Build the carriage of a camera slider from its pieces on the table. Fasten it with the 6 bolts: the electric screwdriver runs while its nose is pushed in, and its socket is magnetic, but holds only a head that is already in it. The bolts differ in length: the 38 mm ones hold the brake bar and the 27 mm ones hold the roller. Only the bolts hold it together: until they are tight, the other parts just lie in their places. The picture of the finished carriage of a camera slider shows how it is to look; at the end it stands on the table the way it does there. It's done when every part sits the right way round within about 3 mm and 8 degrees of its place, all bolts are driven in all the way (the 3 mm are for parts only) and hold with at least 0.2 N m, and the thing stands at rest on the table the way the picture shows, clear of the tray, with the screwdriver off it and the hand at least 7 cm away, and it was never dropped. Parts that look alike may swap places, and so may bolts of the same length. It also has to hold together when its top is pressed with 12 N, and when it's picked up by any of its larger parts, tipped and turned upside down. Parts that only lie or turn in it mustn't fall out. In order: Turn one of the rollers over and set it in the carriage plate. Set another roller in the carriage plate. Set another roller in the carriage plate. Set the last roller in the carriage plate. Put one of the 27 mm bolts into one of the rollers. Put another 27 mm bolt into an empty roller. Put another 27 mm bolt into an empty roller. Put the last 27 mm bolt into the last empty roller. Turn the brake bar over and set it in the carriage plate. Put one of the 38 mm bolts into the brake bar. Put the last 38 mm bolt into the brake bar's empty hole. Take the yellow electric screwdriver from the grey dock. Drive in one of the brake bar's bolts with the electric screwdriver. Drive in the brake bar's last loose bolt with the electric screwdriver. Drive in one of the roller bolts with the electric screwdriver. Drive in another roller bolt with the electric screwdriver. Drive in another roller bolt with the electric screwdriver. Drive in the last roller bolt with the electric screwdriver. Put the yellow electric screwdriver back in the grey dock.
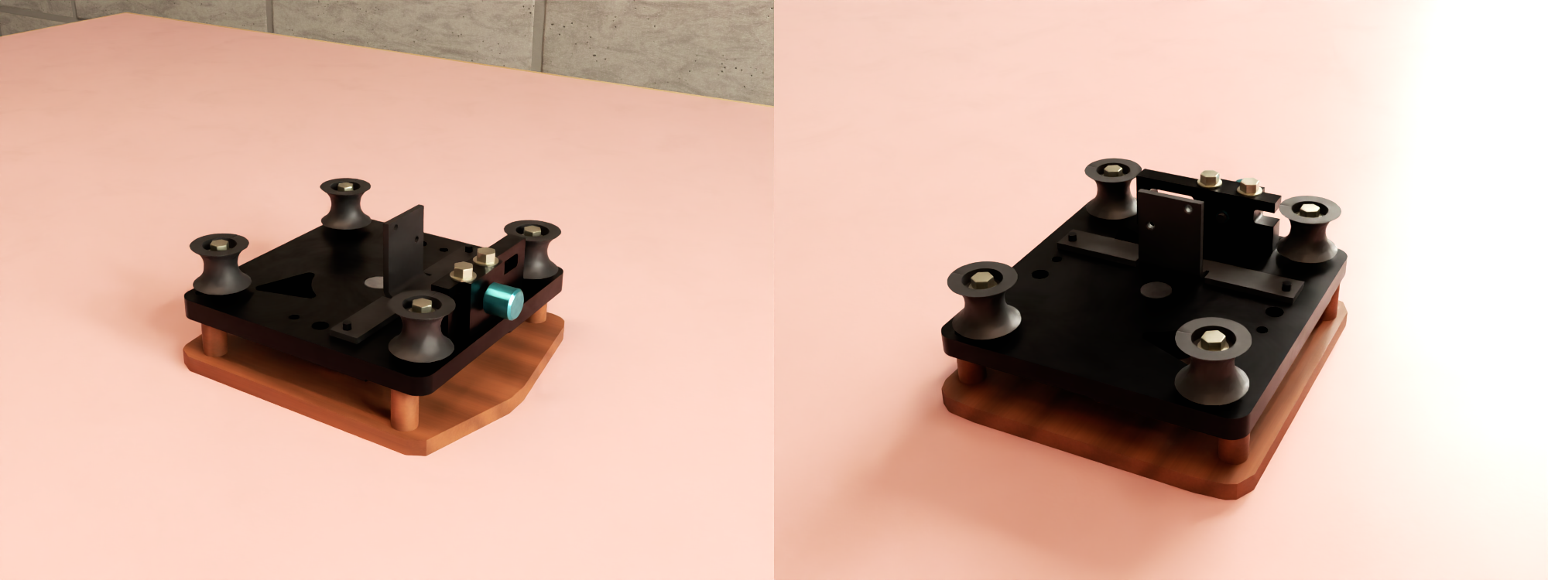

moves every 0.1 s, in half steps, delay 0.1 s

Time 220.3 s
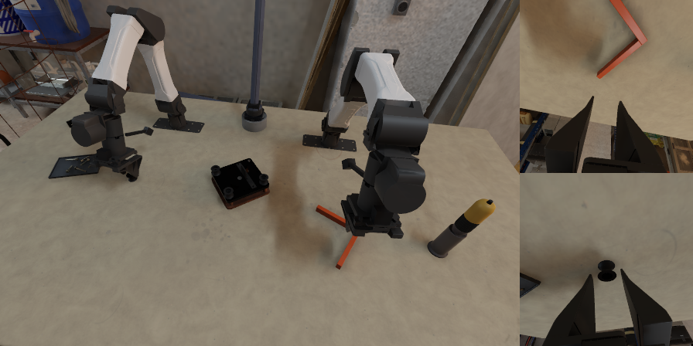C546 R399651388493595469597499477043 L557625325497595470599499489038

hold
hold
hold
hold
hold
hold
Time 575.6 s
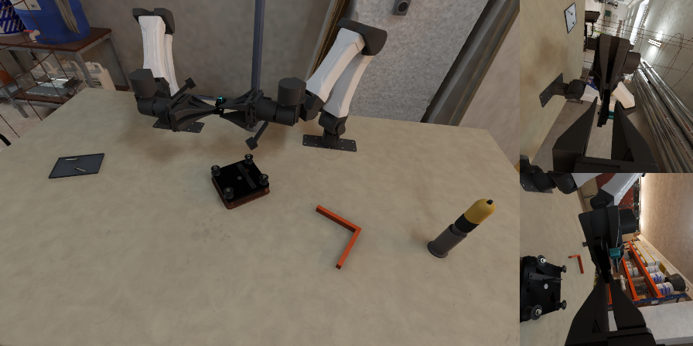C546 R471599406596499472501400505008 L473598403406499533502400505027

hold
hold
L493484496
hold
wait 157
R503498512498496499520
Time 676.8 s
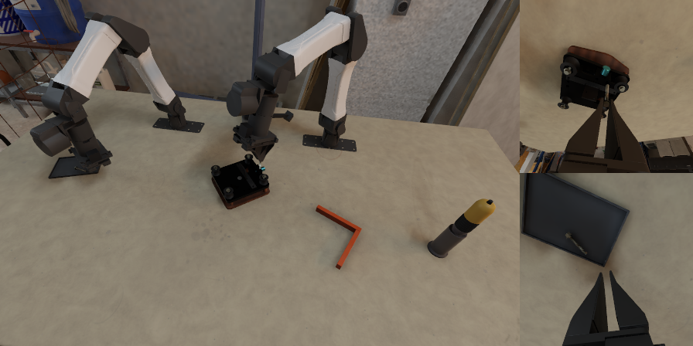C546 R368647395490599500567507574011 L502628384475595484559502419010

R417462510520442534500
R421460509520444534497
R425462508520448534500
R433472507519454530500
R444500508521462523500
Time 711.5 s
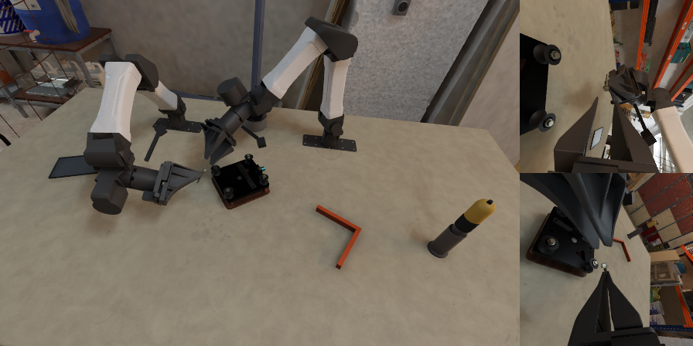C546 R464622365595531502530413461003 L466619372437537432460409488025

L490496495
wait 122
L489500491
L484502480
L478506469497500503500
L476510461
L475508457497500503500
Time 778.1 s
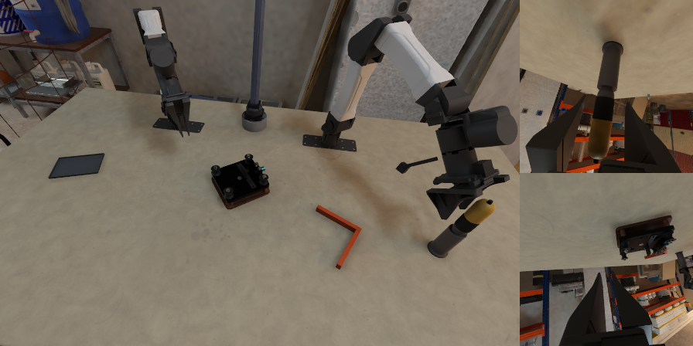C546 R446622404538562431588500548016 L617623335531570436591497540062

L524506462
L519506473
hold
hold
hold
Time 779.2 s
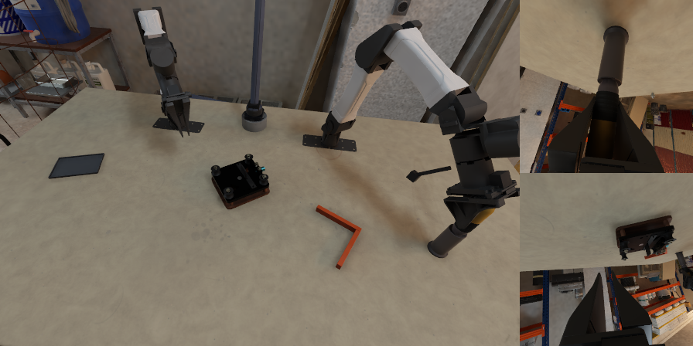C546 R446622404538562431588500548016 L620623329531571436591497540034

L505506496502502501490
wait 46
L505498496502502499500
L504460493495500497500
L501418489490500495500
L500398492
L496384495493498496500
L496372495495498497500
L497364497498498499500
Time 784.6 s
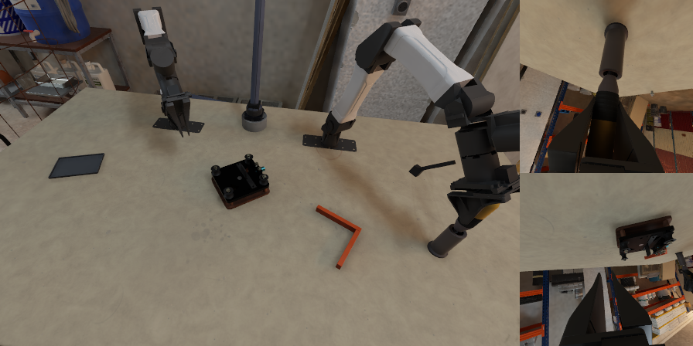C546 R446622404538562431588500548016 L620618329530572437592497540034

L498348494493498498500
L494340487491500497500
L472350477489506497500
L443368469486516496500
L398392474488526495500
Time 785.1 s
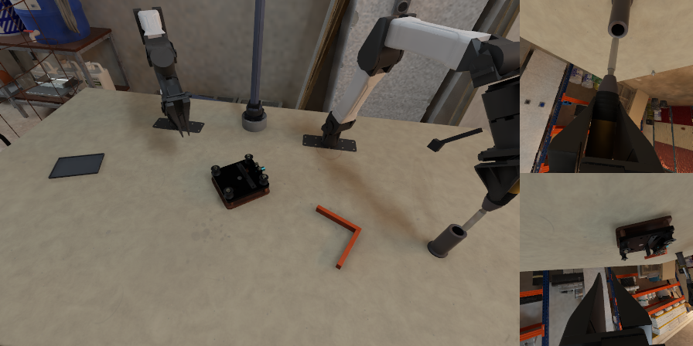C546 R446622404538562431588500548016 L619594327531568434592497540034

L359418481489536497500
L336444488491542497500
L327452495491544497500
L328446505486546496500
L331444514482544497500
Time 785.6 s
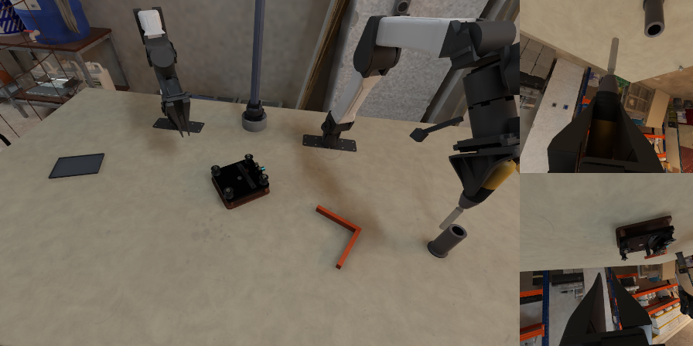C546 R446622404538562431588500548016 L597589323517569430598497521034

L335442520482544497500
L336448525483544499500
L336450530483546499500
L338452537484546501500
L339456549484546501500
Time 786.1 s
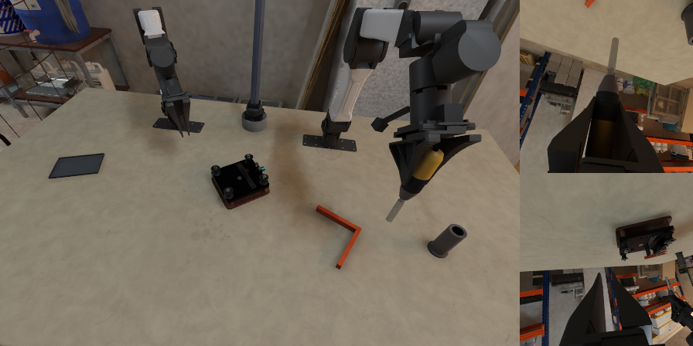C546 R446622404538562431588500548016 L569587327500570428600497497034

L340456560484548503500
L343456567484548503500
L344458573484548503500
L350460580485548505500
L355464587487548504500
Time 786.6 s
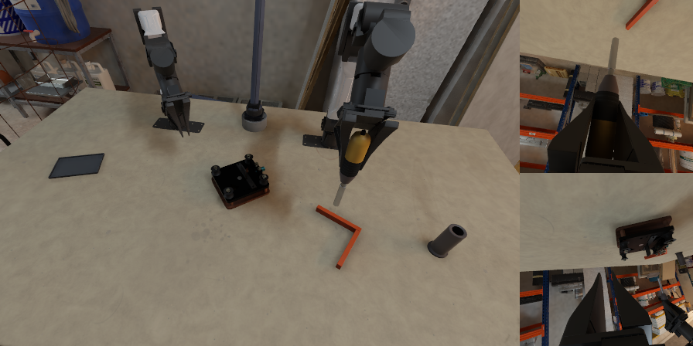C546 R446622404538562431588500548016 L542587337480570431596498471034

L364466597487548506500
L370466603487548506500
L379470613487550506500
L385472619489550505500
L393476625490552507500
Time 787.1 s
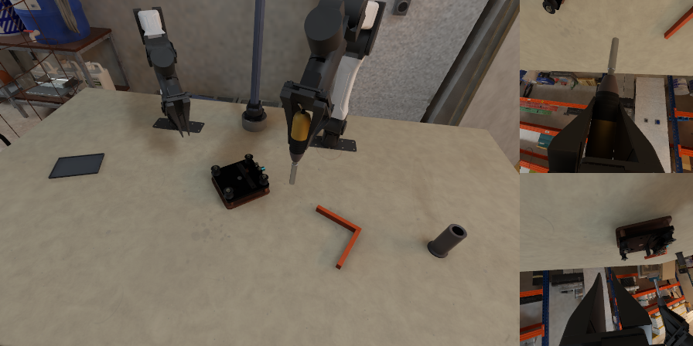C546 R446622404538562431588500548016 L519587354462570440584498445034

L401478629490552507500
L408480625488550510500
L414482617487546512500
L432496595487538512500
L449512567487528512500
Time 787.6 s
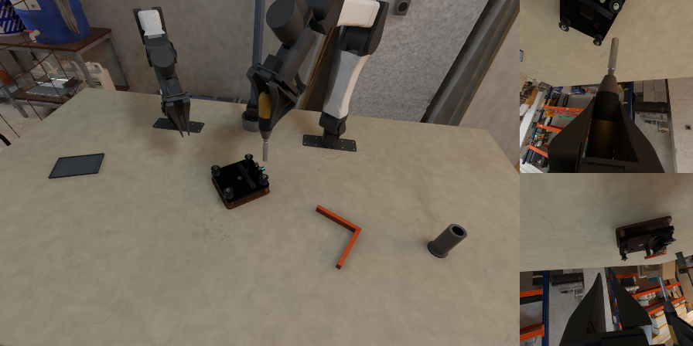C546 R446622404538562431588500548016 L503589376447572454565499424034

L468518539489516512500
L477518515
L484502501
hold
hold
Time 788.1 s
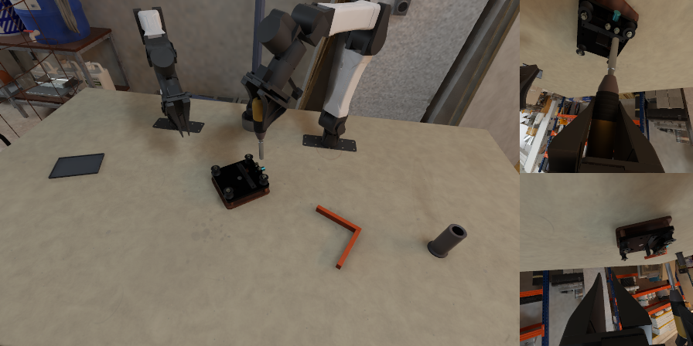C546 R446622404538562431588500548016 L501599384446575461558499418034

hold
L480456487
hold
hold
hold
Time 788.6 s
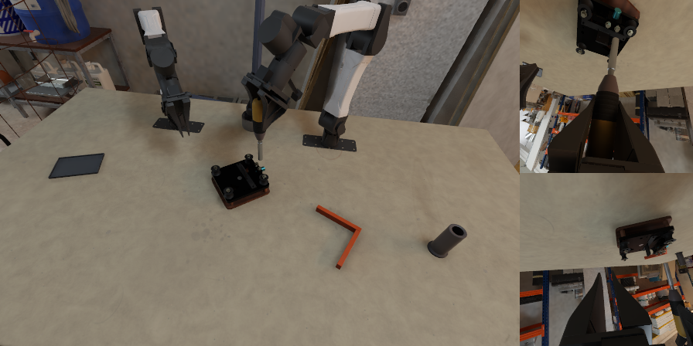C546 R446622404538562431588500548016 L501599384445573460558499418034

L485464490
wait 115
L483464486486500517500
L482464482483498522500
L486470479481496527500
L490480480479494529500
L495488483
L495488485
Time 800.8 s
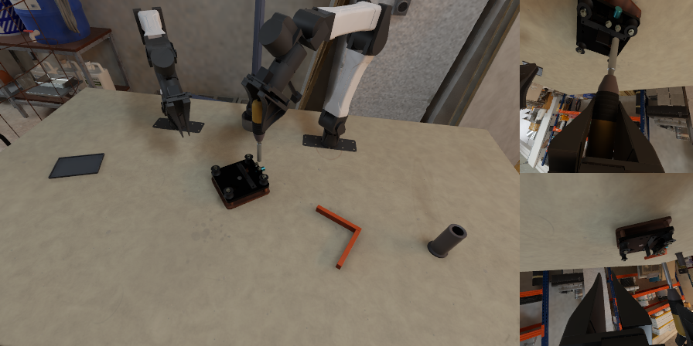C546 R447622405538562431588500548016 L501600384443571459558499419034

L494484485
L489474483483496522500
hold
hold
hold
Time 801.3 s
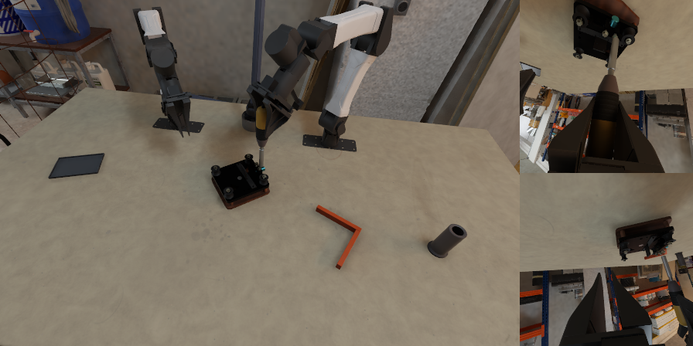C546 R447622405538562431588500548016 L503605384442570457559499419034

hold
hold
hold
hold
hold
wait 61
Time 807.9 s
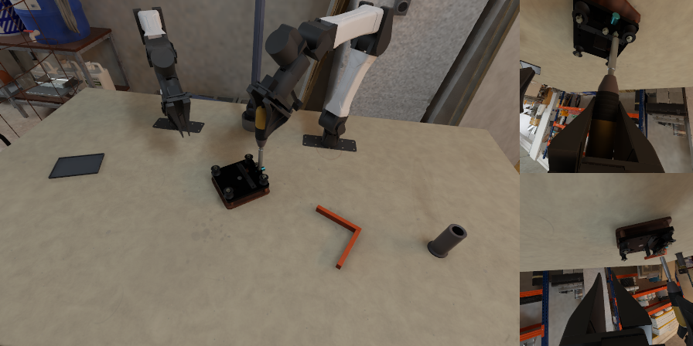C546 R447622405538562431588500548016 L502605384442569456559499419034

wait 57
L485464486488498516500
L484478488493498512500
L482486489495498510500
L482488489497496509500
hold
L483490486
L483488484
L483488484496498507500
L482484482
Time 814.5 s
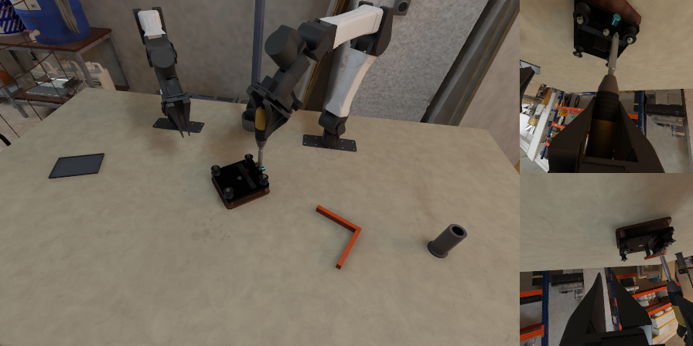C546 R447622405538562431588500548016 L502605384442569457560500420034

L477474480493498511500
L477468478
L475464478
hold
L475462478
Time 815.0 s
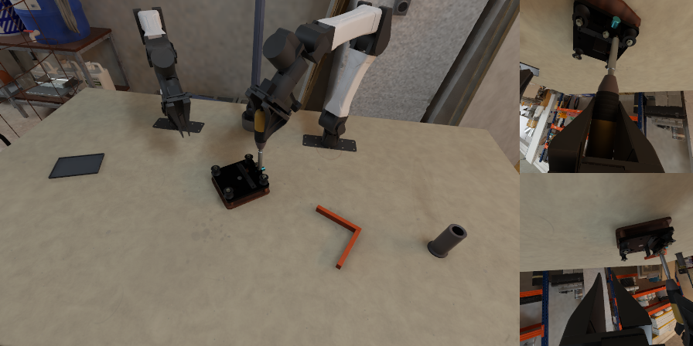C546 R447622405538562431588500548016 L502606384443570457560500420034

L474462476
L474464476
L480470481493498511500
L493482492494500508500
L501488498495500506500
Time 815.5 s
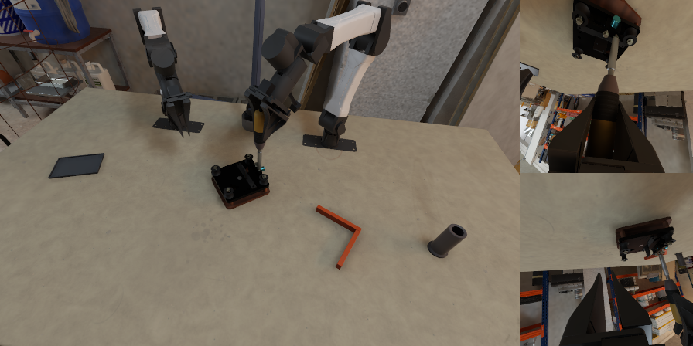C546 R447622405538562431588500548016 L501607383443570458560500420034

L502490499
hold
hold
hold
hold
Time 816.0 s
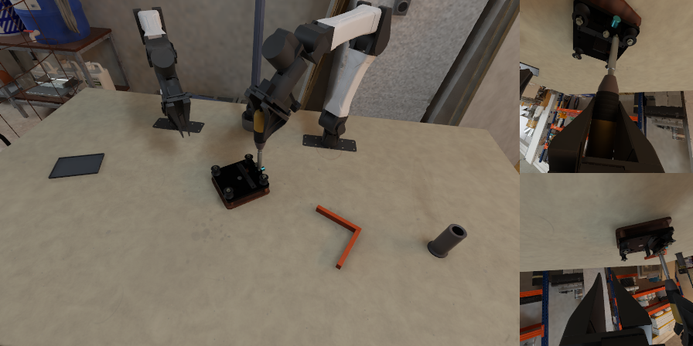C546 R447622405538562431588500548016 L501607383443570458560500420034

hold
hold
hold
hold
hold
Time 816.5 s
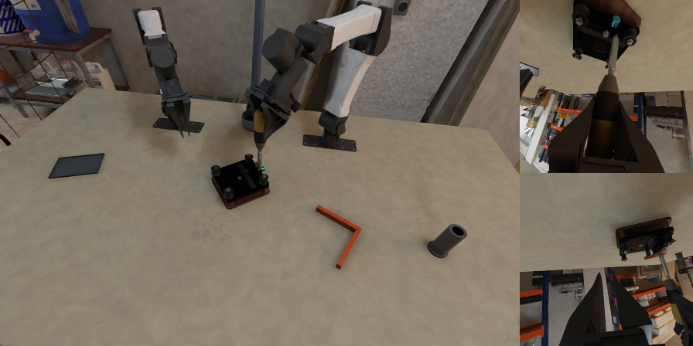C546 R447622405538562431588500548016 L501607384443570458560500420034

hold
hold
hold
hold
hold
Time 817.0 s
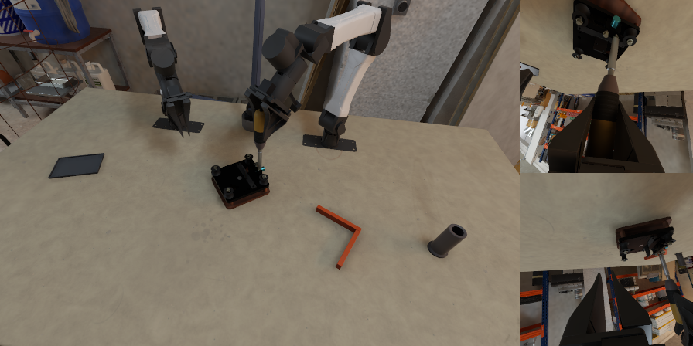C546 R447622405538562431588500548016 L501607384443570458560500420034

hold
hold
hold
hold
hold
hold
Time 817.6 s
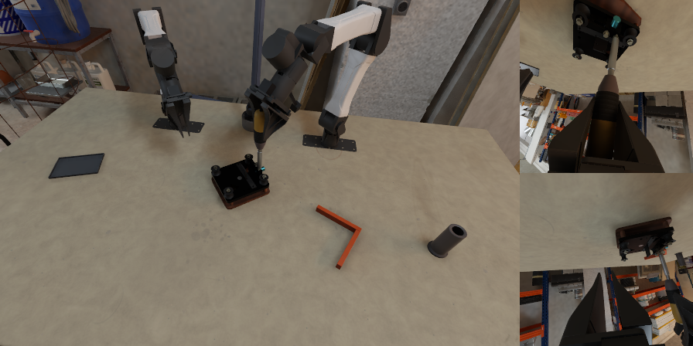C546 R447622405538562431588500548016 L501607384443570458560500420034

hold
hold
hold
hold
hold
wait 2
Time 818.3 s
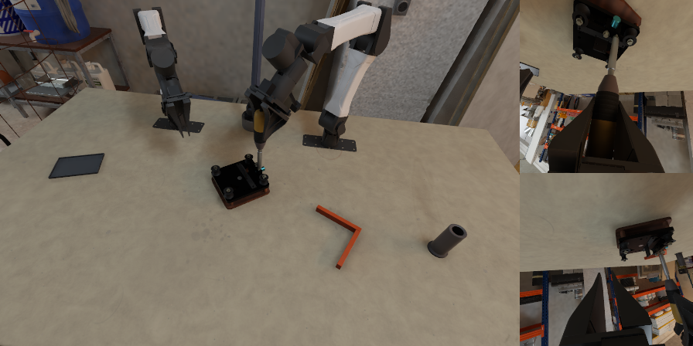C546 R447622405538562431588500548016 L501607384443570458560500420034

hold
hold
hold
hold
hold
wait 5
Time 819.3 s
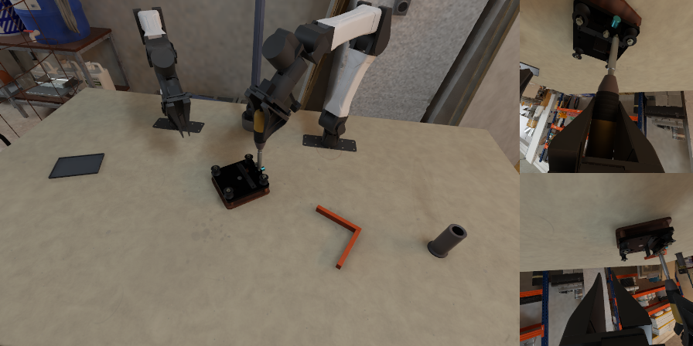C546 R447622405538562431588500548016 L501607384443570457560500420034

hold
hold
hold
hold
hold
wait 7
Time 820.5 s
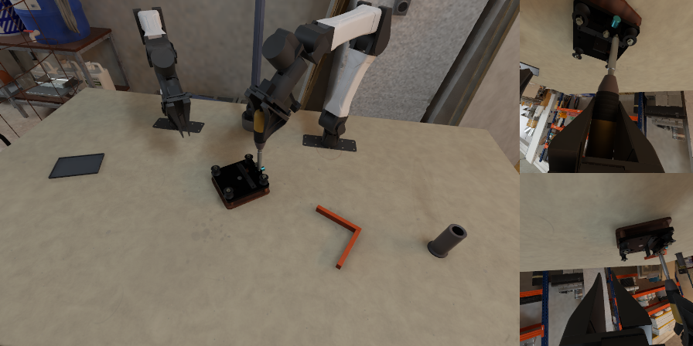C546 R447622405538562431588500548016 L501607383443570457560500420034

L499490498497500503500
hold
hold
hold
hold
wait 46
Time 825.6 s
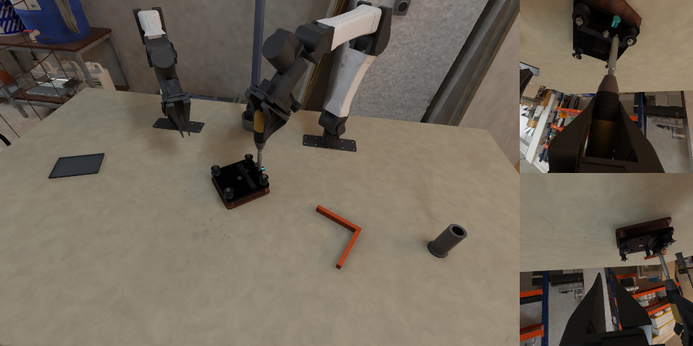C546 R447622405538562431588500548016 L501607384443570457560500420034

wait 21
L502494499499500502500
L507510504501500498500
L515526510505500490500
L522544517512502484500
L530560523517502478500
L535574527521502473500
L541584532524502468500
L541584532
hold
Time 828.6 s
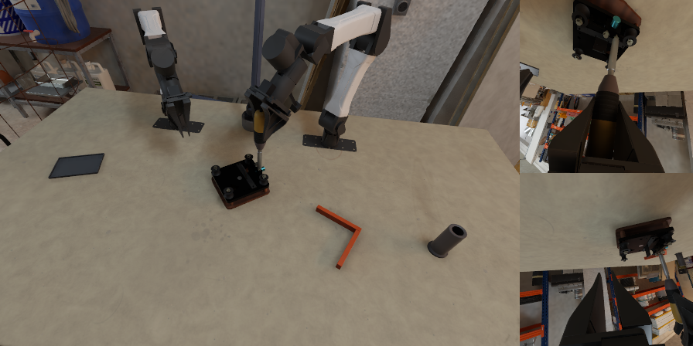C546 R447622405538562431588500548016 L501607384443571458560500420034

hold
L540580530
hold
L540572530523500470500
hold
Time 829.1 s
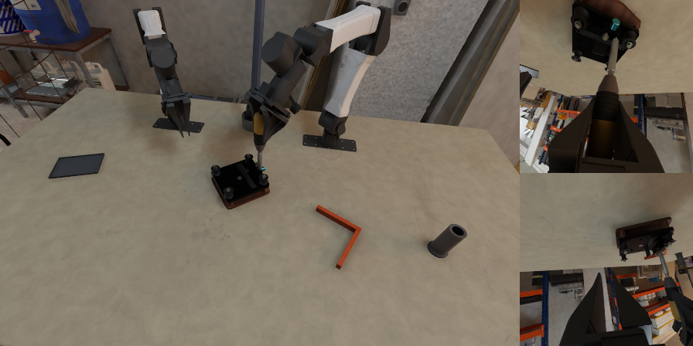C546 R447622405538562431588500548016 L501609384444572458559500420034

hold
hold
hold
hold
hold
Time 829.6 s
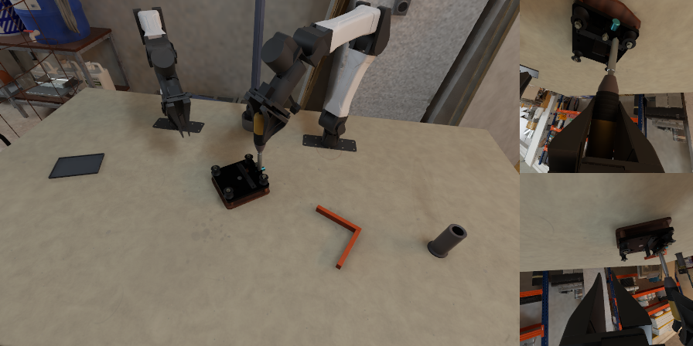C546 R447622405538562431588500548016 L501609384444572458559500420034

hold
hold
hold
hold
L543572533
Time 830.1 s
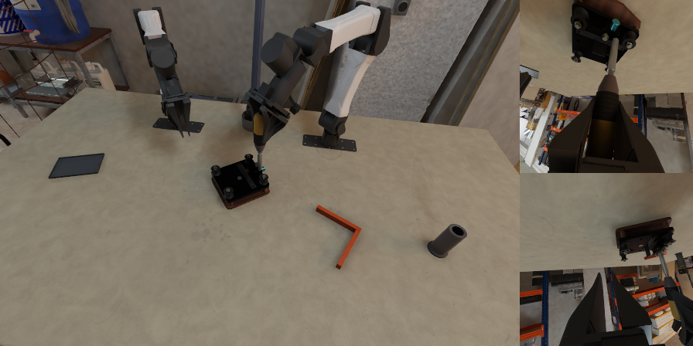C546 R447622405538562431588500548016 L501609384444572458559500420034

L546576534523500470500
L546576536
hold
L547572538523502470500
L547568538
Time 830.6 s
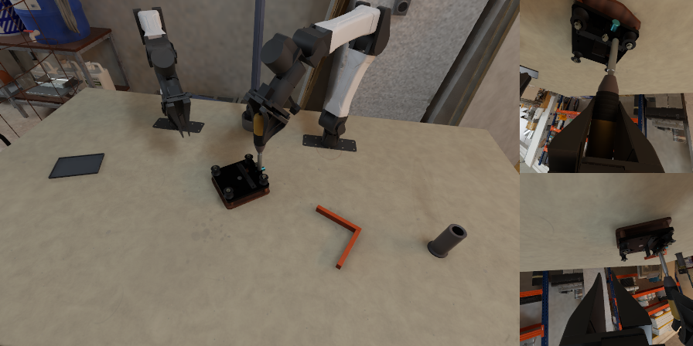C546 R447622405538562431588500548016 L501609384444572459559500419034

L549568540521502473500
hold
hold
L547568540
L547570540523502470500
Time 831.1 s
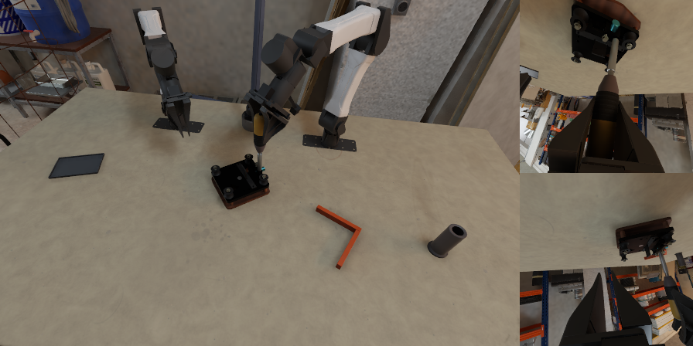C546 R447622405538562431588500548016 L501610384444572458559500419034

hold
L548572542
hold
L548572542524502470500
L548572542
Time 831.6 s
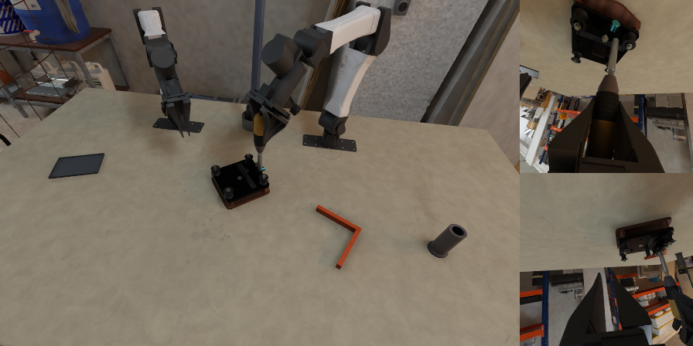C546 R447622405538562431588500548016 L501610384444571459559500419034

L548572542
L548574544
L548574544524504470500
hold
L549574546
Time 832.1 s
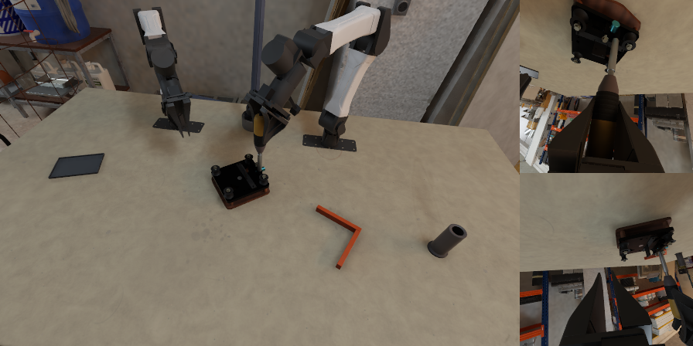C546 R447622405538562431588500548016 L501610384444571459559500419034

hold
L549574546
L549574546526504467500
L550576548
L552578547
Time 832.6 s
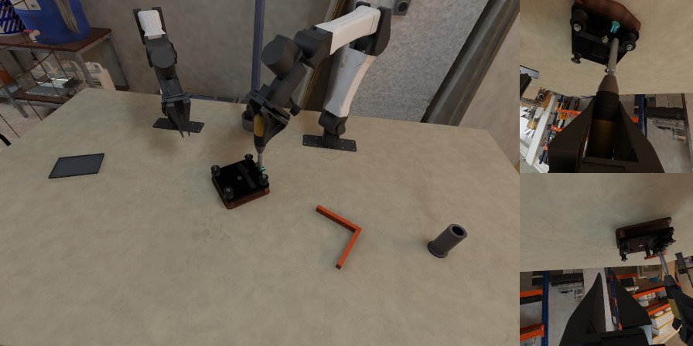C546 R447622405538562431588500548016 L501610384443571459559500419034

hold
hold
L552580547
hold
L554580549
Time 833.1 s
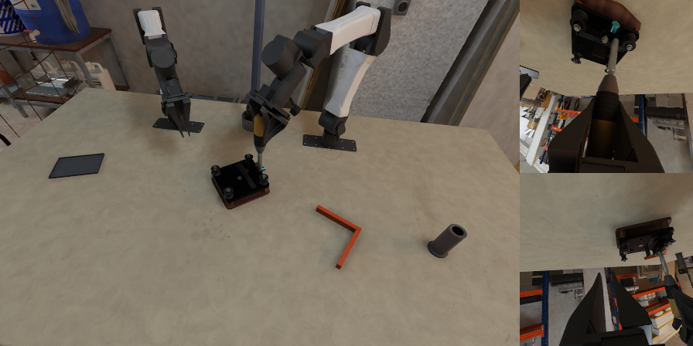C546 R447622405538562431588500548016 L501610384443571459559500419034

L554580549
L554582549528504467500
hold
L552582549
hold
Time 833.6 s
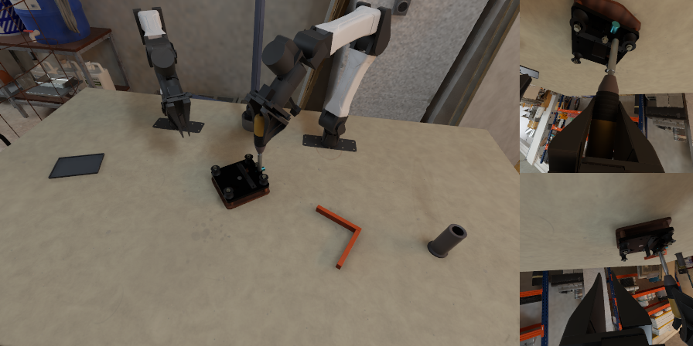C546 R447622405538562431588500548016 L501610384443571459558499419034

hold
hold
hold
hold
hold
hold
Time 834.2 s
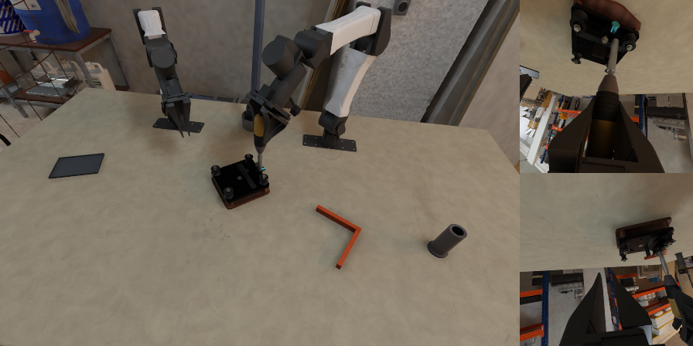C546 R447622405538562431588500548016 L501610384443571459558499419034

hold
hold
hold
L543560539521502473500
L524528524510502485500
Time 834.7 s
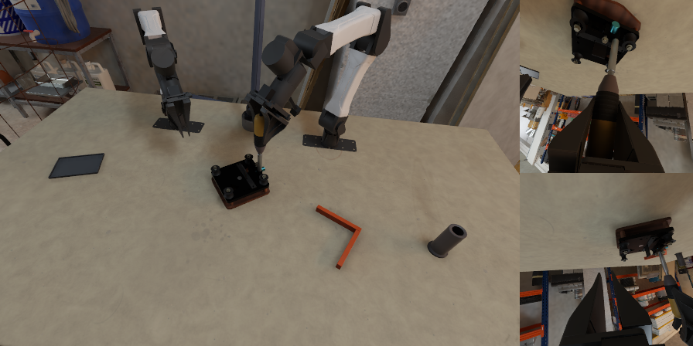C546 R447622405538562431588500548016 L501610384443571459558499419034

L507494508501502496500
L490462495492502507500
L481444487485502513500
L475436480482502518500
L470424477479502521500
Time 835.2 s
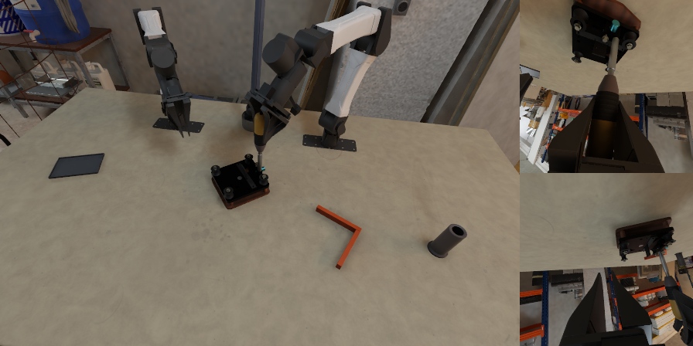C546 R447622405538562431588500548016 L501609384443570458558499419034

L467414472476502524500
L466410468
L465412465476500524500
L465410465
L466412462
L469420465
